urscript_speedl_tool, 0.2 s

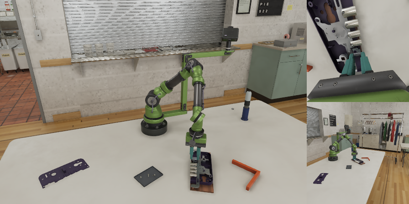R 191 687 879, 0 100 0, -98 0 20, 21. Camera 725, -1 40 91, 100 2 0

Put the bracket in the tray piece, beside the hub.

speedl(in_tool([-0.004, 0.011, 0.001, 0.00, 0.00, 0.00]), a=5)
rq_move(255)
